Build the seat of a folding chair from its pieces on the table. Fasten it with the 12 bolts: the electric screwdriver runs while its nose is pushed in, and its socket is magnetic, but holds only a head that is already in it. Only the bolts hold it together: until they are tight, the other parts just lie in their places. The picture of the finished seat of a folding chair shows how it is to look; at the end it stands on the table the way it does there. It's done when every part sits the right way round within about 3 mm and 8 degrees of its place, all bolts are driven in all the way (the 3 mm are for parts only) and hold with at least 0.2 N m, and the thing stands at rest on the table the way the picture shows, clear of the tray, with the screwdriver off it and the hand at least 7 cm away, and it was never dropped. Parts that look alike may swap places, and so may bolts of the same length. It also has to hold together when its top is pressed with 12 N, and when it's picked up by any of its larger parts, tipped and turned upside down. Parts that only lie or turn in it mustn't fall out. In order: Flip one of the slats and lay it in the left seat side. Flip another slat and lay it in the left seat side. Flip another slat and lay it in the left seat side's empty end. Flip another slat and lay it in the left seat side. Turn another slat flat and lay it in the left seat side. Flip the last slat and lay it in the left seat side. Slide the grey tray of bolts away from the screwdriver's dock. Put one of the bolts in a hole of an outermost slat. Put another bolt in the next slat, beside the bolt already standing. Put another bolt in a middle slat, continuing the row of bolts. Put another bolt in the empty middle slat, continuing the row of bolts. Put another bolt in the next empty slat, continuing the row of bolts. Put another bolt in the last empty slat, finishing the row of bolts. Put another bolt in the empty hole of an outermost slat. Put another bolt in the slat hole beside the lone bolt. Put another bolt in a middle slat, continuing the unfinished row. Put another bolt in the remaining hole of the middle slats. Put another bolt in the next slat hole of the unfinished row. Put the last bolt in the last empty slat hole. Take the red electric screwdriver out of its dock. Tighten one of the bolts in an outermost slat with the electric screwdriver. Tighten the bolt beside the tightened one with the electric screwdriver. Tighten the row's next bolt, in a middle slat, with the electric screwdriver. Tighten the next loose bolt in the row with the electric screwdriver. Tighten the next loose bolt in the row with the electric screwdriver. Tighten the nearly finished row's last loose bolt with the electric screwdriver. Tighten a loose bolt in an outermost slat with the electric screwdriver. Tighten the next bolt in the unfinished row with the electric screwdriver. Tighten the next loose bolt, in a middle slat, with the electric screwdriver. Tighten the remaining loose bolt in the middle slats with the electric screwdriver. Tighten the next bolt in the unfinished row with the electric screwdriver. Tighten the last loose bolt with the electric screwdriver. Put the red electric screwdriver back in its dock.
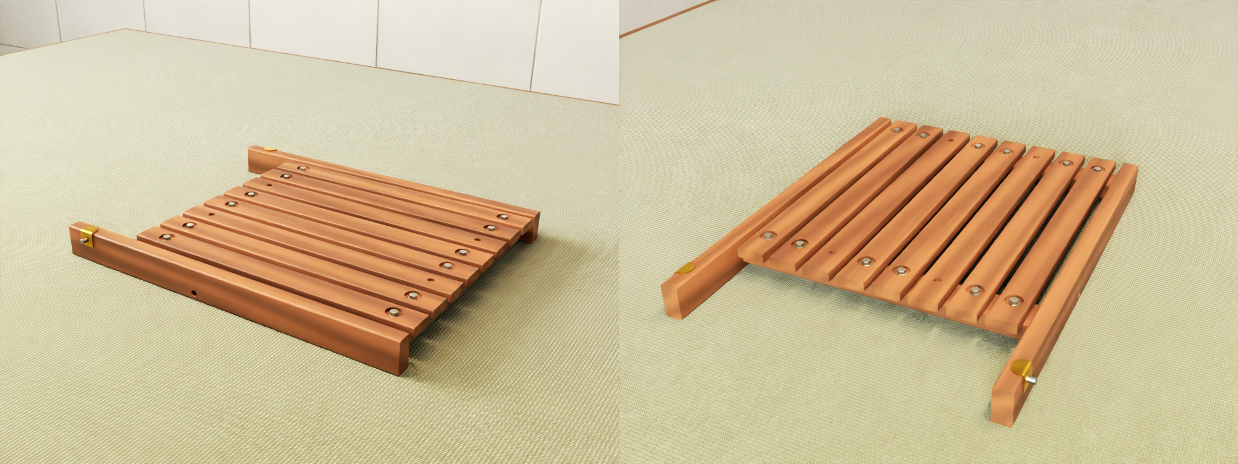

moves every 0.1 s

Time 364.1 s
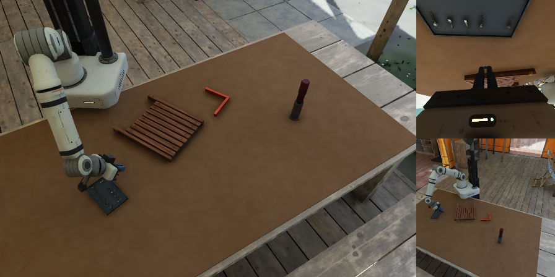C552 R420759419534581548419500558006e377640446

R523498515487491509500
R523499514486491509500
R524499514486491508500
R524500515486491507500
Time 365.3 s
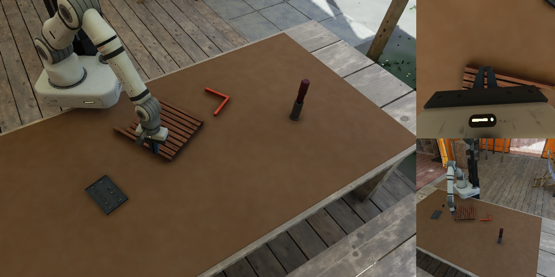C552 R450757436498600492403500523006e404628478

R526495513484491503500
R524497513485492502500
R521501512486493502500
R516508509490494501500
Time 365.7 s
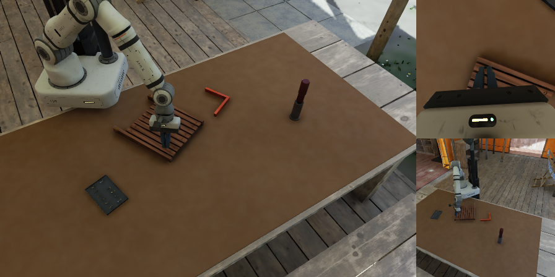C552 R460756442496595470401499511006e411628488

R509513504495497500500
R502511501498499500500
hold
hold
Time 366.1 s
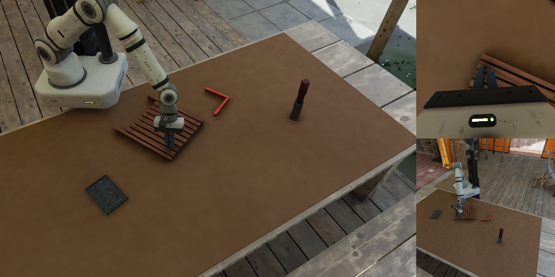C552 R462760443497594465400499508006e414631489

hold
hold
hold
R500500500
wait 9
R500503500
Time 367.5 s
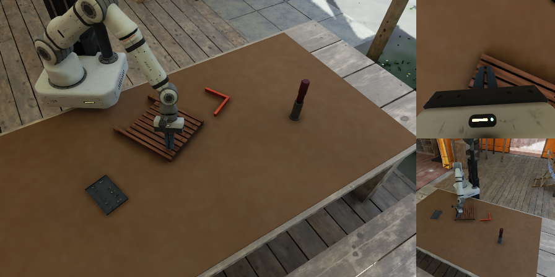C552 R462760443497594465400500508006e414631489

R501506500
R501506499
R500504500
R500504500
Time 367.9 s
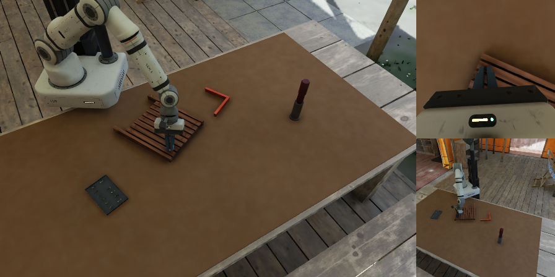C552 R462763443497594465400500508006e415633488

R500504500
R500504500
R500504500
hold
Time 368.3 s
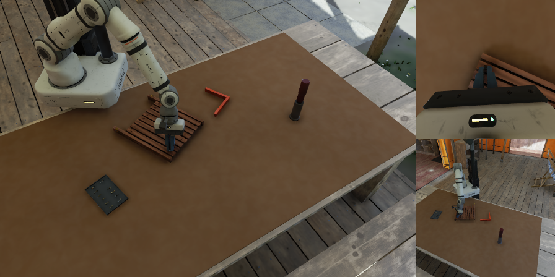C552 R462763443497593465400500508006e416633488

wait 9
R500502500
R500500500
R500498500
R499497500
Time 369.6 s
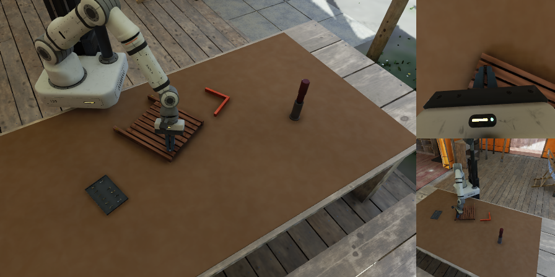C552 R462763443497594465400499508006e415633488

R499499500
R500502500
R500504500
R500504500501500500500
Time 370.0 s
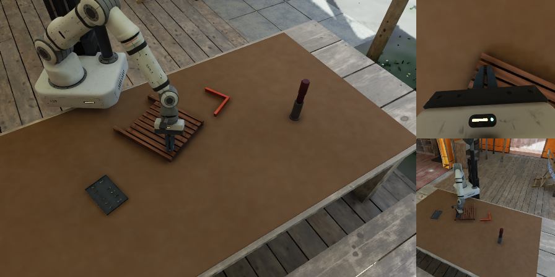C552 R462764443497594465400500508006e415633488

hold
R500501500
hold
hold
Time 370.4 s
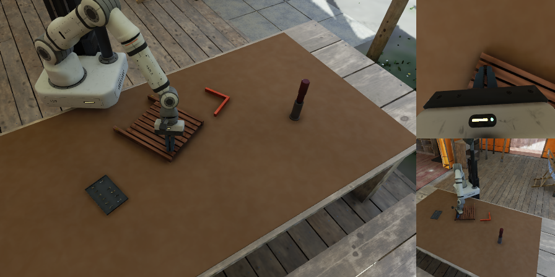C552 R462764443497594466400499508006e416634488

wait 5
R500500500500500500515
R500500500500500500507
hold
hold
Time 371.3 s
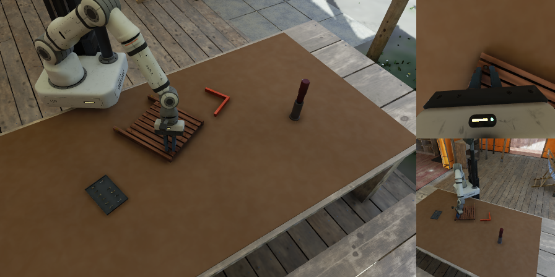C552 R462764443497594466400499508021e416634488

hold
hold
hold
hold
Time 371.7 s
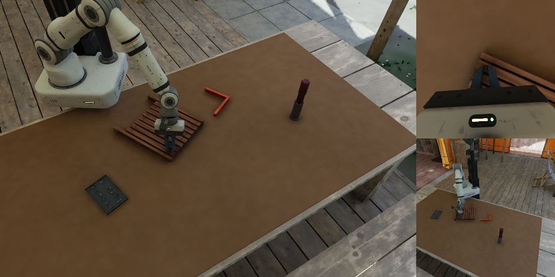C552 R462764443497594466400499508013e416634488

hold
hold
hold
hold
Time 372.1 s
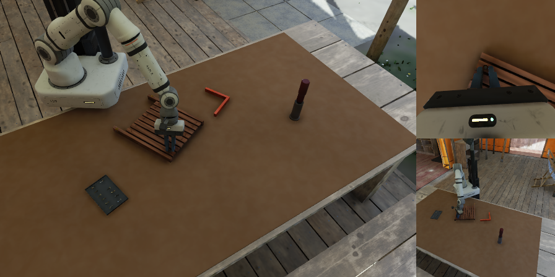C552 R462764443497594466400500508013e416634488

hold
hold
hold
hold
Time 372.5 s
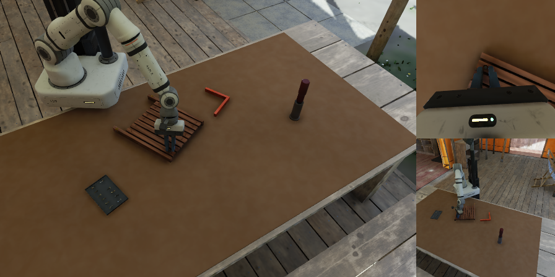C552 R462764443497594466400499508013e416634488

hold
hold
hold
hold
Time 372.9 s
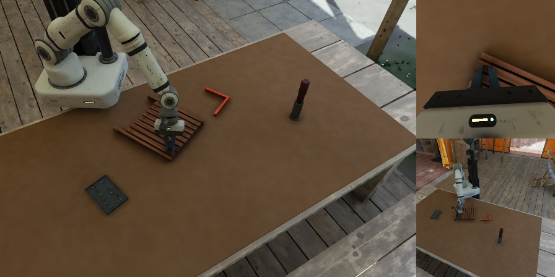C552 R462764443497594466400499508013e416634488

hold
hold
hold
hold
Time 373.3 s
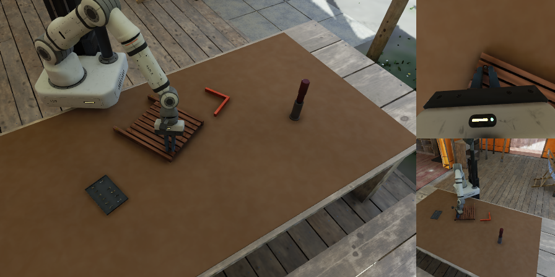C552 R462764443497594466400499508013e416634488

hold
hold
hold
hold
